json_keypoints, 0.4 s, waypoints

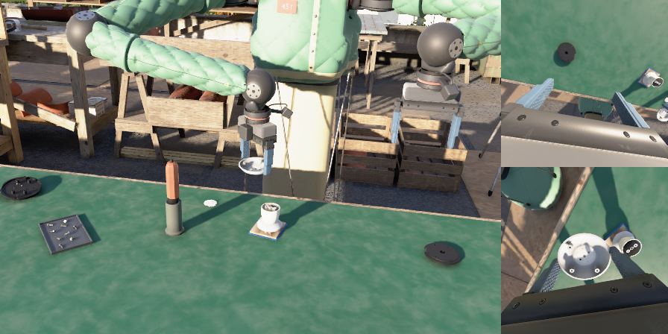R 600 -50 135, -1 1 -100, 69 72 0, 91. L 701 340 282, 0 0 -100, 1 -100 0, 110. Base. Camera 1753 144 668, -89 -16 -42, -19 98 3
{"right": {"points": [600.6, -50.5, 255.1, 561.5, -90.0, 135.1, 638.5, -9.8, 135.1]}, "left": {"points": [700.8, 339.2, 401.9, 701.1, 274.8, 281.6, 700.3, 404.7, 282.2]}, "base": [0.0, 0.0, 0.000]}

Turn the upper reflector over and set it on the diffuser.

{"right": {"points": [665.5, -10.9, 237.5, 630.7, -48.2, 117.6, 700.3, 25.6, 117.4]}, "left": {"points": [701.1, 339.3, 401.7, 701.3, 275.0, 281.4, 700.6, 404.8, 282.0]}}
